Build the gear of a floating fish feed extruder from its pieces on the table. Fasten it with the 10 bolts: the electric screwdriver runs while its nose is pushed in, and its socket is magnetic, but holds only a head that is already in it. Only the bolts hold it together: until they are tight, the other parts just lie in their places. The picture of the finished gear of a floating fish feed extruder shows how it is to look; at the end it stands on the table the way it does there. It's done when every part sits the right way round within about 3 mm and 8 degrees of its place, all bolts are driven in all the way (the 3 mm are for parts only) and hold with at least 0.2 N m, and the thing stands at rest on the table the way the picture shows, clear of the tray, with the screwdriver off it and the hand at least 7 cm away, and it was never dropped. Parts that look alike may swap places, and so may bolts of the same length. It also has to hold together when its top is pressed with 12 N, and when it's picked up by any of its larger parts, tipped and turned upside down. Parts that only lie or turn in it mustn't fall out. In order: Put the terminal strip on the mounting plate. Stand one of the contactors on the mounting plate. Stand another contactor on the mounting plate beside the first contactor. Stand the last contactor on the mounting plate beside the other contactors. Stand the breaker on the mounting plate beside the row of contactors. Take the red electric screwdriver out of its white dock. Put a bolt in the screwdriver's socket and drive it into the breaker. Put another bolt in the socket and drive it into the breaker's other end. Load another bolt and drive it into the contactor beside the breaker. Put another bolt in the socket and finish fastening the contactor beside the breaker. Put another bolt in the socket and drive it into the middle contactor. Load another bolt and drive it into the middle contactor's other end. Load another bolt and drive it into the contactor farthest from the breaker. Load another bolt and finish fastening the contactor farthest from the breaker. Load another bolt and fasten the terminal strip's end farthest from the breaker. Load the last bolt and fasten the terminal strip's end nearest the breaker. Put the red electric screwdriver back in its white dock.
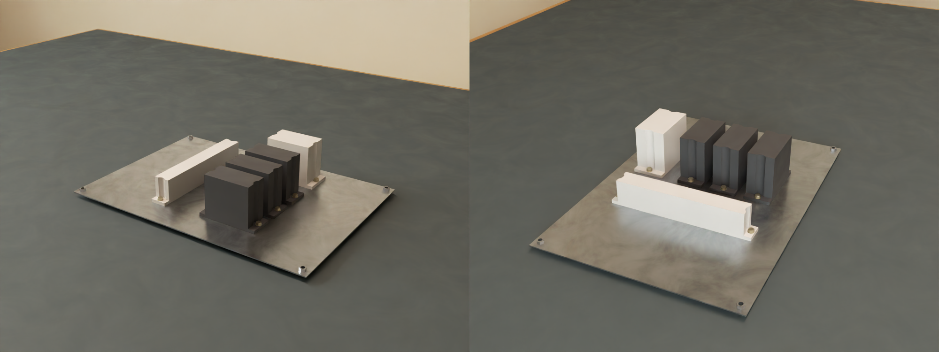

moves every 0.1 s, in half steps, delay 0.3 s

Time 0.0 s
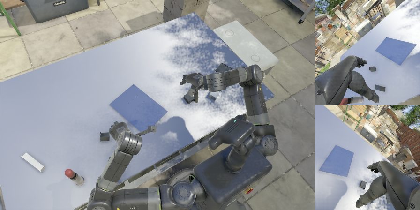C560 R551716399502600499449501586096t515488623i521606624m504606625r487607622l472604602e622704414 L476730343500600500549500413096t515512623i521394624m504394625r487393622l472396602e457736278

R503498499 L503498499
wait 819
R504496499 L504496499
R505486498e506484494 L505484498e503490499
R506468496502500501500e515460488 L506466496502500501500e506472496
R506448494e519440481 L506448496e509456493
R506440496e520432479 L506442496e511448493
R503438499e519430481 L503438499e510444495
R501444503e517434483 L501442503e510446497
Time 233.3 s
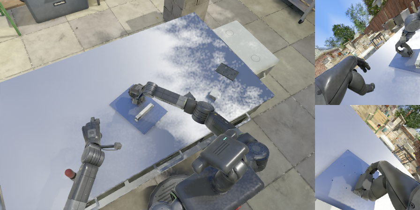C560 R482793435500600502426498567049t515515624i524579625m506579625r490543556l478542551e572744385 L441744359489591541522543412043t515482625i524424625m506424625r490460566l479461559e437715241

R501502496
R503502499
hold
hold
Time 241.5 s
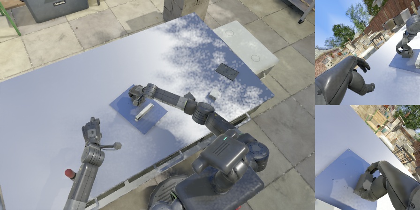C560 R482795435499600503426497567054t515513624i523581625m506582625r490543556l478542551e572746385 L441745359489591541522542412043t515482625i524424625m506424625r490460566l479461559e437715241

R503494499r500500504l500499503
R503474499r500500504
R501452498r500500502l500500502
R501436498r500500502l500500502e502470513
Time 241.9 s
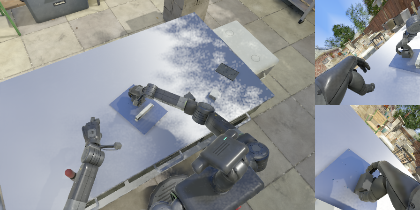C560 R482795435499600503426497567066t514506624i523587625m506588625r490541560l479540555e572746385 L441744359489591541522543412043t515482625i524424625m506424625r490460566l479461559e437715241

R503436499
R503454499r500500502l500500502
Rr500499501
Rr500499501l501500501
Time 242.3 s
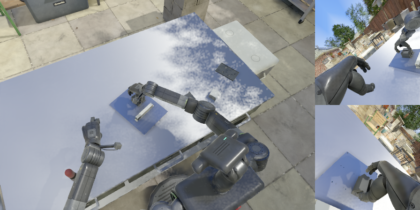C560 R481788435499600503426497567067t514506624i523588625m506588625r490541564l478539558e573743386 L441744359489591541522543412043t515482625i524424625m506424625r490460566l479461559e437715241

hold
hold
hold
hold
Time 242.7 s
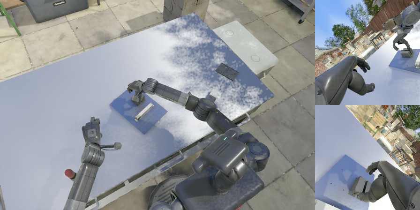C560 R481782435499600503426497567067t514506624i523588625m506588625r490540566l479539560e573740387 L441745359489591541522542412043t515482625i524424625m506424625r490460566l479461559e437715241

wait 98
R508492501
R526480498501500503500
R548464496505502504500
R575452497506502506500
R594446497507502509500
R608446500509502512500e620510531
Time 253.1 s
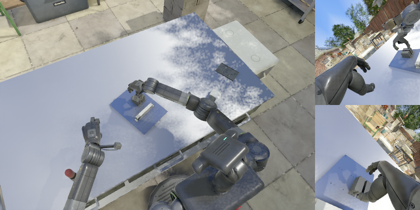C560 R483781434499600503426497567067t514506624i523588625m506588625r490540566l479539560e575741388 L441745359489591541522543412043t515482625i524424625m506424625r490460566l479461559e437715241

R613450497509500512500
R613452497509500510500
R614454495507500509500
R614452495507502509500
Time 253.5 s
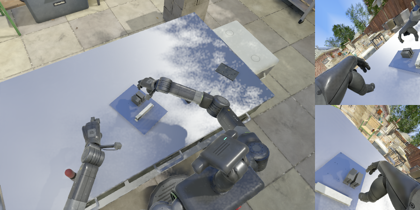C560 R499771434493599509427488568067t514506624i523588625m506588625r490540566l479539560e596744395 L441744359489590541522543412043t515482625i524424625m506424625r490460566l479461559e437715241

R616452496507502509500 L503498499
R615452498509502512500
R615452498509502512500e622474477
R613454497509500512500
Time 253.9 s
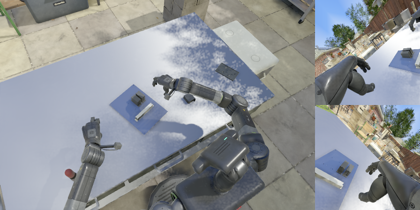C560 R521762433486598516429479567067t514506624i523588625m506588625r490540566l479539560e620744396 L441744359489590541522543412043t515482625i524424625m506424625r490460566l479461559e437715241

R611454497509500510500
R611454497509500510500
R607458497507502509500
R590464498506502508500
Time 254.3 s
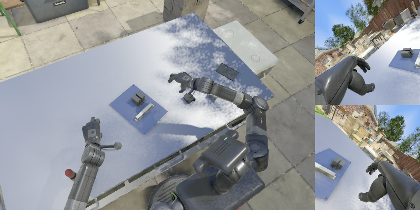C560 R543753433479595522432469566067t514506624i523588625m506588625r490540566l479539560e643740391 L441745359489591541522542412043t515482625i524424625m506424625r490460566l479461559e437715241

R566472498504500506500
R537482498503500503500
hold
hold
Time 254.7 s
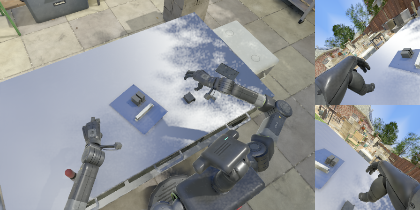C560 R563745433473592528434461564067t514506624i523588625m506588625r490540566l479539560e665731381 L441744359489590541522543412043t515482625i524424625m506424625r490460566l479461559e437715241

hold
hold
hold
B500499500
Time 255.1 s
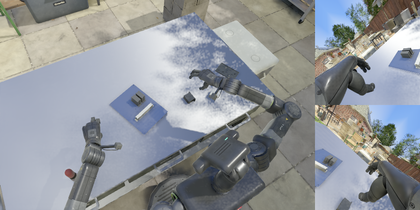C560 R567743432472591530435459564067t514506624i523588625m506588625r490540566l479539560e669728377 L441744359489590541522543412043t515482625i524424625m506424625r490460566l479461559e437715241

B500493500
B500482500
B499470500
B499461499
B499452499
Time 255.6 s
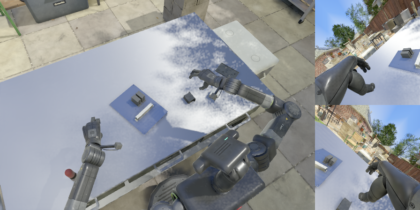C560 R568743433472591530435459564067t514506624i523588625m506588625r490540566l479539560e670728378 L441745359489590541522543412043t515482625i524424625m506424625r490460566l479461559e438715242

B499444499
B499439500
B499437499
B499437499
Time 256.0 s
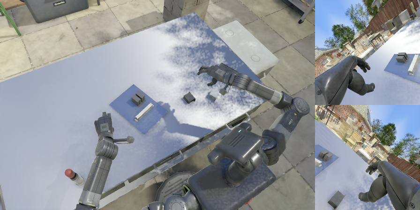C560 R582743441472591530435459564067t514506624i523588625m506588625r490540566l479539560e684727385 L456744367489590541522543412043t515482625i524424625m506424625r490460566l479461559e451715250

B499437499
B499440499
B499446499
B499453499
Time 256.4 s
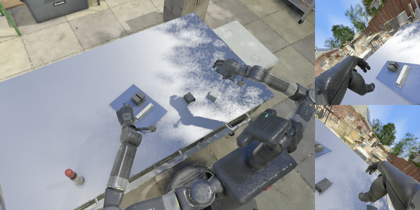C560 R606743454472591530435459564067t514506624i523588625m506588625r490540566l479539560e708728398 L479744381489590541522543412043t515482625i524424625m506424625r490460566l479461559e475715263

B500463500
B500473500
B500484500
hold
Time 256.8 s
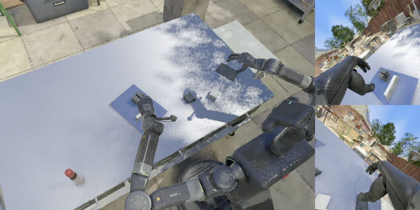C560 R628744466472591529435459564067t514506624i523588625m506588625r490540566l479539560e729728409 L501744393489591541522542412043t515482625i524424625m506424625r490460566l479461559e495715275

hold
hold
hold
hold
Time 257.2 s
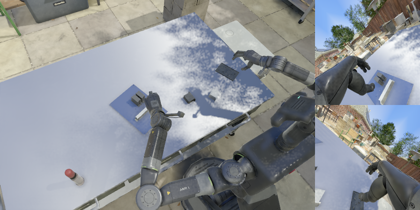C560 R634743469472591529435459564067t514506624i523588625m506588625r490540566l479539560e735728414 L508744397489591541522542412043t515482625i524424625m506424625r490460566l479461559e502715278

hold
hold
hold
hold
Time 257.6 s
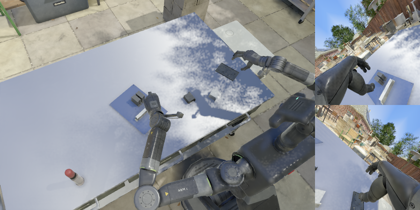C560 R634743469472591530435459564067t514506624i523588625m506588625r490540566l479539560e735728413 L507744396489591541522543412043t515482625i524424625m506424625r490460566l479461559e502715278

hold
hold
hold
hold
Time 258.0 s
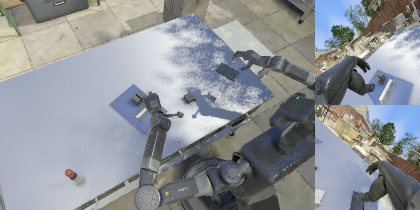C560 R634743469472591530435459564067t514506624i523588625m506588625r490540566l479539560e735728413 L507744396489590541522543412043t515482625i524424625m506424625r490460566l479461559e502715278

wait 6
R491506497500492500500
R470516494500480500500
R446532490501464498500
R427542485501450498500
R417548484499444497500
R410552484499440497500
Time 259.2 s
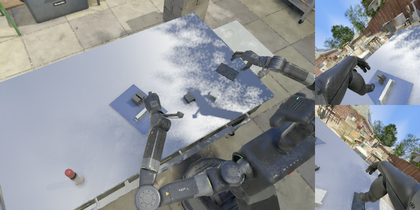C560 R631745468470591528432459561067t514506624i523588625m506588625r490540566l479539560e734729414 L507744396489590541522543412043t515482625i524424625m506424625r490460566l479461559e502715278

R410554484501440498500
R410552484501440498500
R409552481501438498500
R409550481500438500500
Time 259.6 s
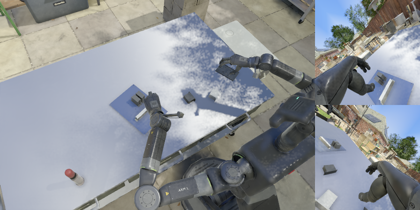C560 R615754465464592515414461532067t514506624i523588625m506588625r490540566l479539560e723737421 L507744396489591541522543412043t515482625i524424625m506424625r490460566l479461559e502715278

R409552483500440500500
R409556483501440498500
R415562483501444498500t501499500i500501500m500501500
R423572484501450498500
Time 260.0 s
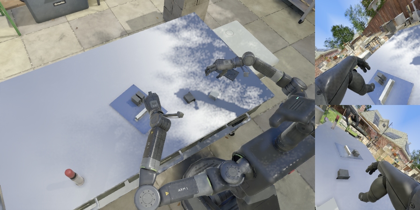C560 R597765462462593499408462494067t514506624i523588625m506588625r490540566l479539560e702746428 L507744397489591541522542412043t515482625i524424625m506424625r490460566l479461559e502715278

R437574486503460499500m500501500
R455566490503472499500t500499500
R475546493502484501500
R492522497
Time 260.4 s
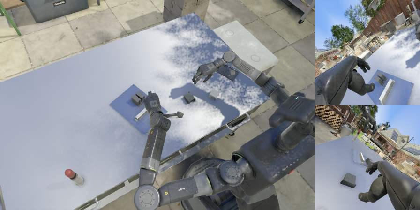C560 R579778458466593484416463460068t515505624i523588625m506588625r490540566l479539560e674749430 L507745397489591541522542412043t515482625i524424625m506424625r490460566l479461559e502715278

hold
hold
hold
hold
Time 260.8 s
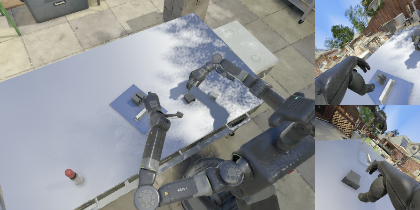C560 R572788457469593480423463448069t515504624i523588625m506589625r490540566l479539560e660749428 L507745396490591541522542412043t515482625i524424625m506424625r490460566l479461559e502715278

hold
hold
hold
hold
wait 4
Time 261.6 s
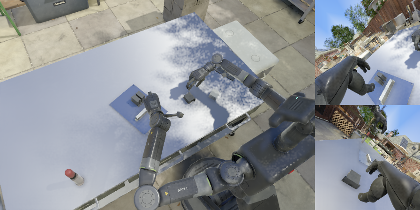C560 R572788457469593481423463449069t515504624i523588625m506589625r490540566l479539560e660749428 L507745396490591541522543412043t515482625i524424625m506424625r490460566l479461559e502715278

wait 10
R500500494502500494500
R494508481509500486500
R487516466517500476500
R480524453523500466500e496486505
R477530450524500462500
R480536455522500467500
R487542466517500476500
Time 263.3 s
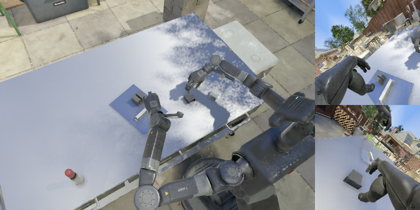C560 R571790454477596486420473447069t515504624i523588625m506589625r490540566l479539560e660749429 L507745396490591541522542412043t515482625i524424625m506424625r490460566l479461559e502715278

R493542483
R499536496
R502522501
R503506499500500500500t500504500i500496500m500495500
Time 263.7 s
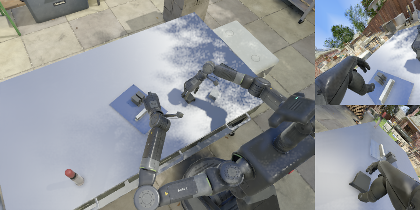C560 R568797446499600500417499445069t515504624i523589625m506589625r490540566l479539560e656747429 L507745396490591541522542412043t515482625i524424625m506424625r490460566l479461559e502715278

Rt500510500i500490500m500490500
Rt500512500i500488500m500488500
Rt499500500i500499500m500499500
Rt500504500i500498500m500498500r500500499l500500499
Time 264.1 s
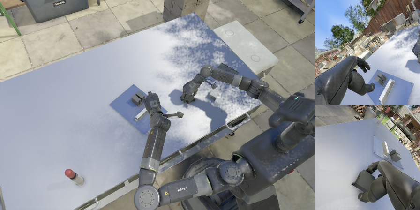C560 R567802445501600501417501445068t515505624i523588625m506588625r490540566l479539560e655749427 L507745397490591541522542412043t515482625i524424625m506424625r490460566l479461559e502715278

Rt500510499i500496499m500496499r500500497l500500497
Rt501517498i500491499m500491499
Rr500500497l501500497
Rt501516497i499491499m500491498r500500497l501500498
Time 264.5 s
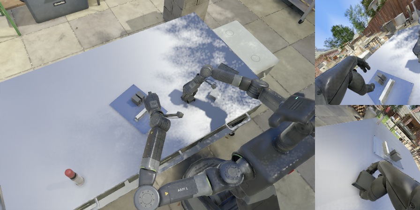C560 R567802445501600501416502445053t515512625i523580626m506580625r490540566l479539560e655749427 L507745396490591541522543412043t515482625i524424625m506424625r490460566l479461559e502715278

Rr500500497l500500498
Rr500500497l500500498
Rr500500497l500500498
Rt501516498l500501498
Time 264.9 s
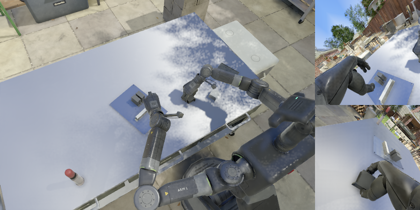C560 R567802445501600501416502445047t515516624i524578625m507578625r490540562l479539556e655749427 L507745396490591541522543412043t515482625i524424625m506424625r490460566l479461559e502715278

Rr500501498l500501498
hold
Rr500501498l500501499
Rr499501499l500501499
hold
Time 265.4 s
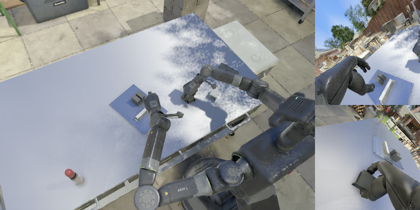C560 R567802445501600501416502445047t515516624i523577625m507577625r490540558l479540552e655749427 L507745396490591541522543412043t515482625i524424625m506424625r490460566l479461559e502715278

Rr500502499l500501499
hold
hold
hold
hold
hold
hold
hold
hold
hold
Rm499492498
hold
hold
Ri500492499
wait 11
R503486499 L509502505500500494500t500502500i500498500m500498500
R501464498 L523512519498500480500
R499440497497502503500 L541524533495500465500t500505500i500496500m500496500
R495424490493504508500i499492499 L556534547495500454500
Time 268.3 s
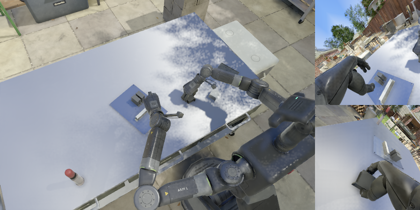C560 R567802445501600501416502445047t515516624i524577625m506577625r490543556l478542551e655749427 L507745396490591541522542412043t515482625i524424625m506424625r490460566l479461559e502715278

R488416479485506518500 L564540554494498445500t500504500i500497500m500496500
R478414460475510529500e526504505 L569544556495498441500t500504500i500496500m500496500
R472426452469514534500 L568546553495498441500t500504500i500496500m500496500
R473436455469514534500 L571548552495500441500t500505500i500495500m500495500
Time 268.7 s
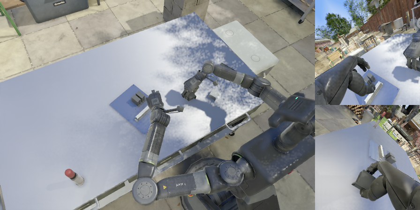C560 R566791444498600498416497447047t515516624i524577625m506577625r490543556l478542551e656746429 L516750404513591539532533411051t515486625i524420625m506420625r490460566l479461559e501716285

R481454464476510527500 L570548554495500441500
R492472480486506516500t500516497 L569546556495498441500t500505500i500495500m500495500e503532565
R499488491 L564544552494498445500
R501496496497500503500 L557536543495498454500t500504500i500496500m500496500
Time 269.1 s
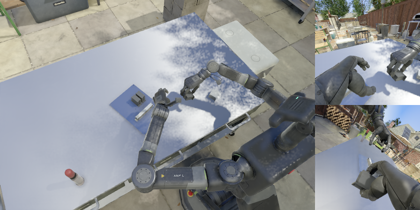C560 R560777435476595481415469457047t515516624i523577625m506577625r490543556l478542551e662749429 L531759414548580535542514410062t515491625i524415625m506415625r490460566l479461559e499721298

L541526529499498468500t500503500
L523512514500498483500
R503496499
hold
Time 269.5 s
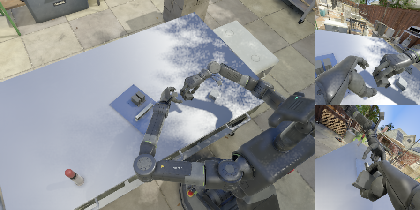C560 R559775433470593477416463460046t514516624i523577625m506577625r490543556l478542551e663752428 L544767424573560533544495411071t515496625i524410626m506410625r490460566l479461559e501728310

hold
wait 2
Rt502516497
hold
hold
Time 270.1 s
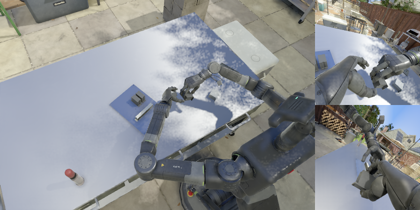C560 R559775433470593477416463460046t514516624i523577625m506577625r490543556l478542551e663752428 L545768425576557533545492411073t515497625i524409626m506409625r490460566l479461559e501730312

Rt501516498
hold
hold
hold
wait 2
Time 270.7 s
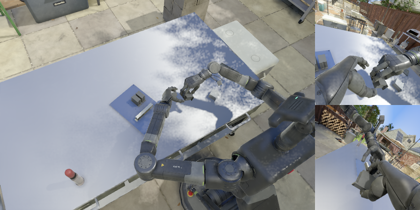C560 R559775433470593477416463460047t515516624i523577625m506577625r490543556l478542551e663752428 L545768425575557533545492411073t515497625i524409626m506409625r490460566l479461559e501730312

hold
hold
hold
Rm500492498
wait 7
L511502504
L524512510502502501500
L535520514
L542524515
L542522515
L538522513
